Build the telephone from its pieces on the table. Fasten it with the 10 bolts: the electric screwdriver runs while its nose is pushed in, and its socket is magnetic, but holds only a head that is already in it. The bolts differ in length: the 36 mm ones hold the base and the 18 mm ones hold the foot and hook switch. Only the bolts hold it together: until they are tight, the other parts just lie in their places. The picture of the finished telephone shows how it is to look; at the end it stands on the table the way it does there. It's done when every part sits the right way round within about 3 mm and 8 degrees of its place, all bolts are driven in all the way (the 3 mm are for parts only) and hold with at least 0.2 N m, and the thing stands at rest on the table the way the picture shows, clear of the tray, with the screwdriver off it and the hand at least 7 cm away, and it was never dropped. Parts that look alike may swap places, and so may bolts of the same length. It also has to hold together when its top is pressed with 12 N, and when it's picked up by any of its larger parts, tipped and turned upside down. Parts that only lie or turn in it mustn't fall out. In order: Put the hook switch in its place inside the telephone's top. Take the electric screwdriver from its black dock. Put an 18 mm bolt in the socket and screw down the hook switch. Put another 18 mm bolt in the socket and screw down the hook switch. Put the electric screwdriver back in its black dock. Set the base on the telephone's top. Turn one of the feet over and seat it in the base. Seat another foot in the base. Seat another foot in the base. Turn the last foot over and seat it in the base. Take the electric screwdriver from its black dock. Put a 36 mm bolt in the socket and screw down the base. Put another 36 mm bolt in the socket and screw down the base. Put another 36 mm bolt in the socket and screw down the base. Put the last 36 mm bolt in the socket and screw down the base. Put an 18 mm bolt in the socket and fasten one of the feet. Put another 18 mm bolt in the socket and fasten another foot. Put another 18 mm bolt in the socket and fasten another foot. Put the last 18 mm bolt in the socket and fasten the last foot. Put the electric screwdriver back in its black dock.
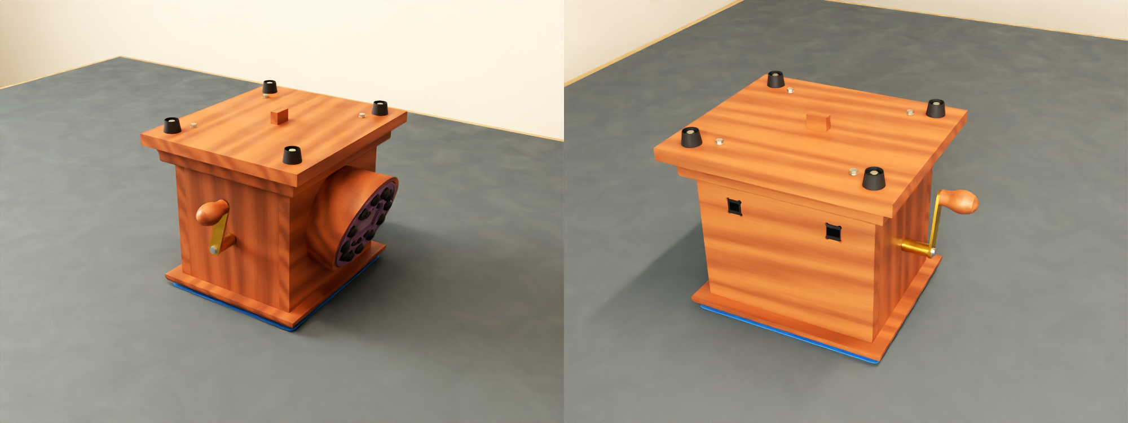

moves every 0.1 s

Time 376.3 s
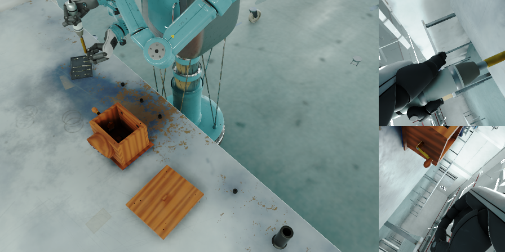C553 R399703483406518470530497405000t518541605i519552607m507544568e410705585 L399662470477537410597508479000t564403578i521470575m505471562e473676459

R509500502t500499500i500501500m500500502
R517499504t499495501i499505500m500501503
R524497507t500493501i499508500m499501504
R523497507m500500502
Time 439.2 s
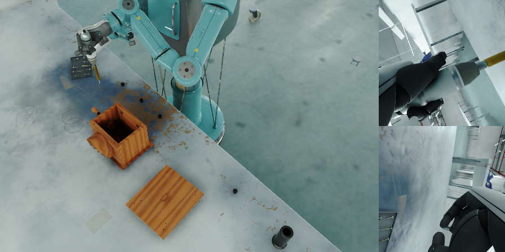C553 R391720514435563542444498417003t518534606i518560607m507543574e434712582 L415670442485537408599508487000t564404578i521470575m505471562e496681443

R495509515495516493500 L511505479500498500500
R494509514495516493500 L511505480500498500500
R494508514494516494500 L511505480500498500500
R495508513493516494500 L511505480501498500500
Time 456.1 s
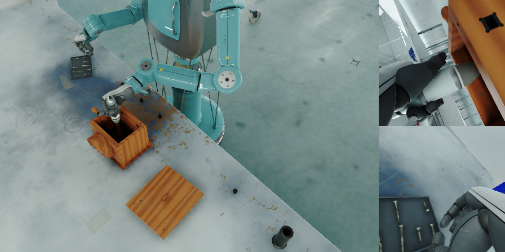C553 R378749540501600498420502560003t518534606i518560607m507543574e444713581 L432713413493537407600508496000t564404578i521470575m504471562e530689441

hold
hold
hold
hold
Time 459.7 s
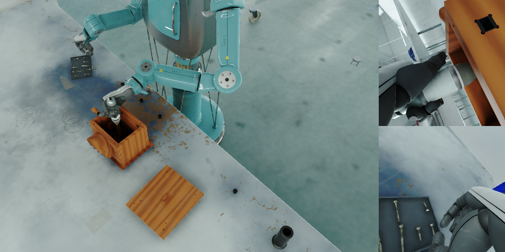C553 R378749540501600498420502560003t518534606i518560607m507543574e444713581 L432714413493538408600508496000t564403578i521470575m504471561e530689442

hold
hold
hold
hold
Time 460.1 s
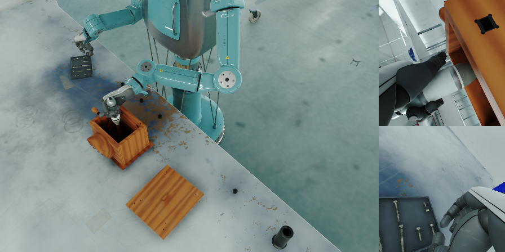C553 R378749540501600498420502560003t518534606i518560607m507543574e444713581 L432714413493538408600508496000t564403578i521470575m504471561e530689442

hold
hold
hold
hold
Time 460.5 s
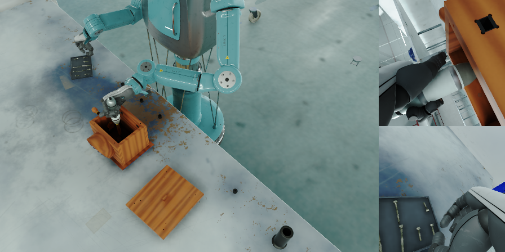C553 R378749540501600498420502560003t518534606i518560607m507543574e444713581 L432714413493538408600508496000t564403578i521470575m504471561e530689442

hold
hold
hold
hold
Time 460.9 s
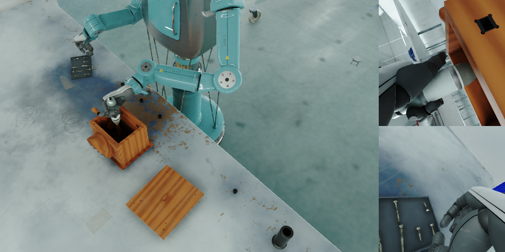C553 R378749540501600498420502560003t518534606i518560607m507543574e444713581 L432714413493538408600508496000t564403578i521470575m504471561e530689442

hold
hold
hold
hold
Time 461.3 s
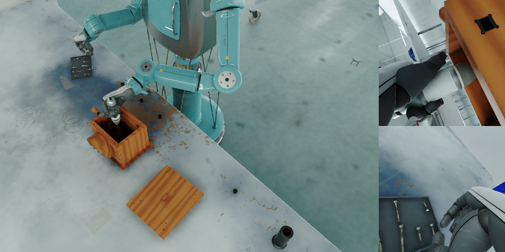C553 R378749540501600498420502560003t518534606i518560607m507543574e444713581 L432714413493538408600508496000t564403578i521470575m504471561e530689442

hold
hold
hold
hold
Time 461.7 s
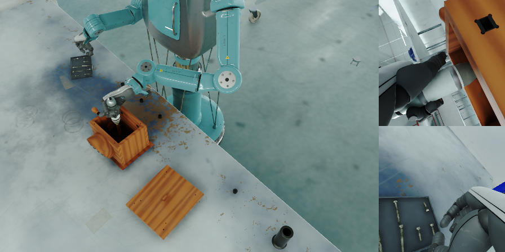C553 R378749540501600498420502560003t518534606i518560607m507543574e444713581 L432714413493538408600508496000t564403578i521470575m504471562e530689442

hold
hold
hold
hold
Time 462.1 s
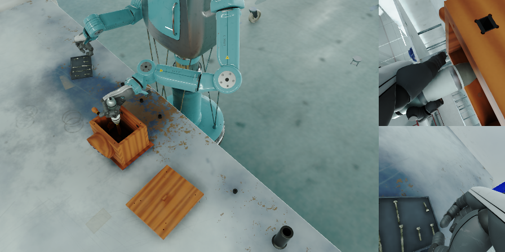C553 R378749540501600498420502560003t518534606i518560607m507543574e444713581 L432714413493538408600508496000t564403578i521470575m504471562e530689442

hold
hold
hold
hold
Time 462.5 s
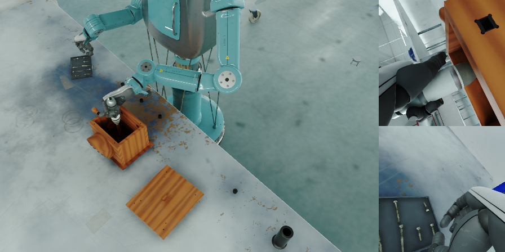C553 R378749540501600498420502560003t518534606i518560607m507543574e444713581 L432714413493538408600508496000t564403578i521470575m504471562e530689442

hold
hold
hold
hold
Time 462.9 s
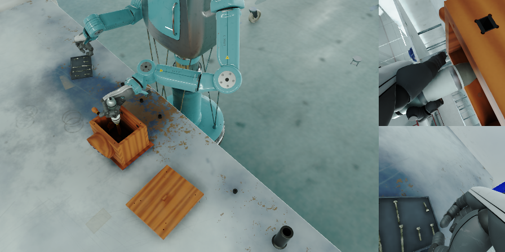C553 R378749540501600498420502560003t518534606i518560607m507543574e444713581 L432714413493538408600508496000t564403578i521470575m504471562e530689442

hold
hold
hold
hold
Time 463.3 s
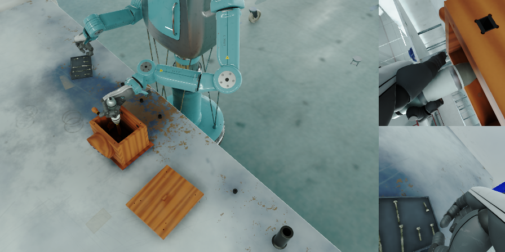C553 R378749540501600498420502560003t518534606i518560607m507543574e444713581 L432714413493538408600508496000t564403578i521470575m504471562e530689442

hold
hold
hold
hold
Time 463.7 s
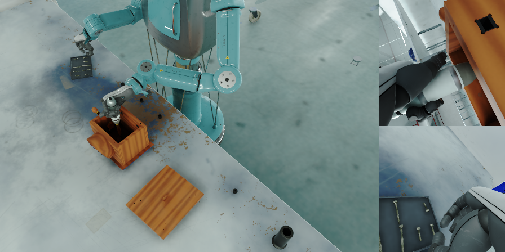C553 R378749540501600498420502560003t518534606i518560607m507543574e444713581 L432714413493538408600508496000t564403578i521470575m504471562e530689442

hold
hold
hold
hold
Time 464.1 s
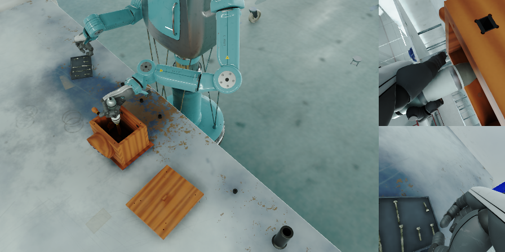C553 R378749540501600498420502560003t518534606i518560607m507543574e444713581 L432714413493538408600508496000t564403578i521470575m504471562e530689442

hold
hold
hold
hold
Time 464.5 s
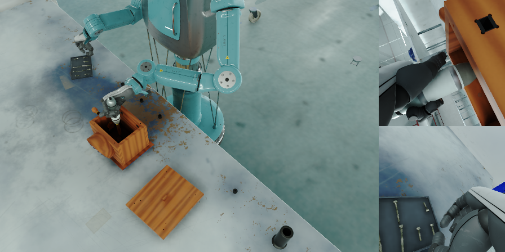C553 R378749540501600498420502560003t518534606i518560607m507543574e444713581 L432714413493538408600508496000t564403578i521470575m504471562e530689442

hold
hold
hold
hold
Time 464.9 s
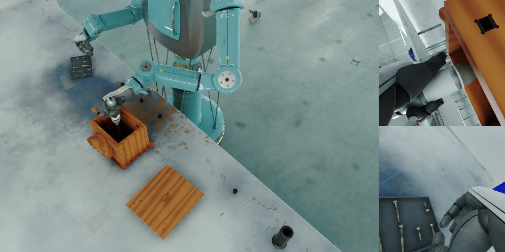C553 R378749540501600498420502560003t518534606i518560607m507543574e444713581 L432714413493538408600508496000t564403578i521470575m504471562e530689442

hold
hold
hold
hold
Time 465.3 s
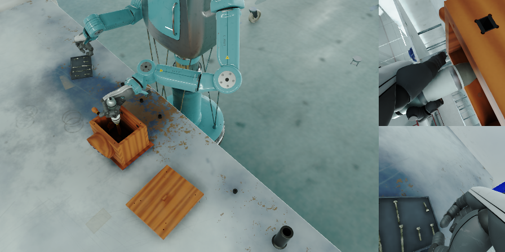C553 R378749540501600498420502560003t518534606i518560607m507543574e444713581 L432714413493538408600508496000t564403578i521470575m504471562e530689442

hold
hold
hold
hold
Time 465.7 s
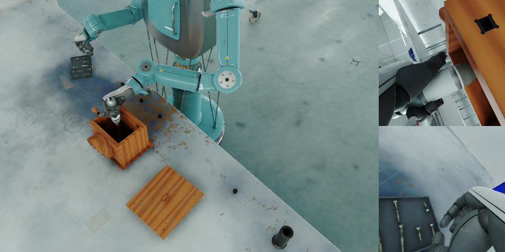C553 R378749540501600498420502560003t518534606i518560607m507543574e444713581 L432714413493538408600508496000t564403578i521470575m504471562e530689442

hold
hold
hold
hold
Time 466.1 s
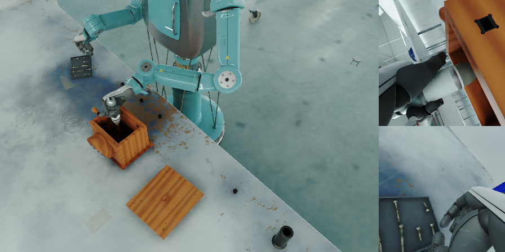C553 R378749540501600498420502560003t518534606i518560607m507543574e444713581 L432714413493538408600508496000t564403578i521470575m504471562e530689442

hold
hold
hold
hold
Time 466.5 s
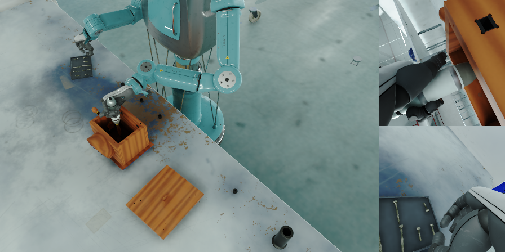C553 R378749540501600498420502560003t518534606i518560607m507543574e444713581 L432714413493538408600508496000t564403578i521470575m504471562e530689442

hold
hold
hold
hold
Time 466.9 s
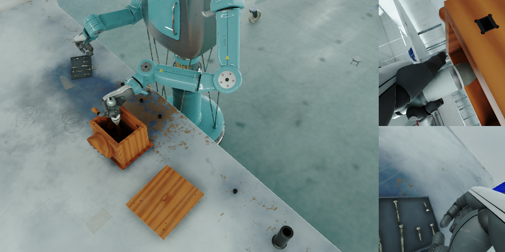C553 R378749540501600498420502560003t518534606i518560607m507543574e444713581 L432714413493538408600508496000t564403578i521470575m504471562e530689442

hold
hold
hold
hold
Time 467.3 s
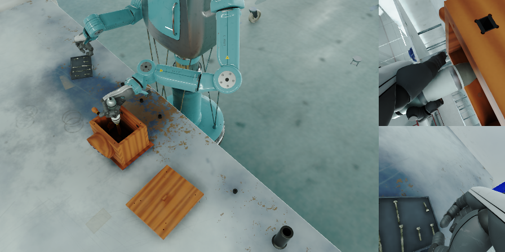C553 R378749540501600498420502560003t518534606i518560607m507543574e444713581 L432714413493538408600508496000t564403578i521470575m504471562e530689442

hold
hold
hold
hold
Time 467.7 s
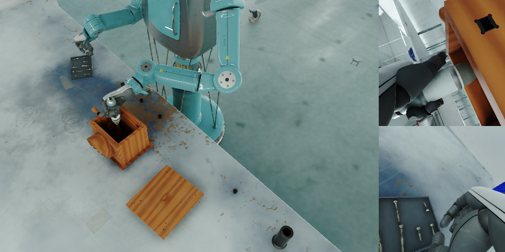C553 R378749540501600498420502560003t518534606i518560607m507543574e444713581 L432714413493538408600508496000t564403578i521470575m504471562e530689442

hold
hold
hold
hold
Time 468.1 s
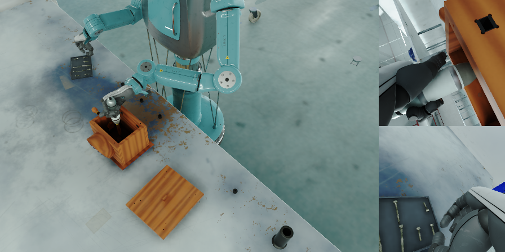C553 R378749540501600498420502560003t518534606i518560607m507543574e444713581 L432714413493538408600508496000t564403578i521470575m504471562e530689442

hold
hold
hold
hold
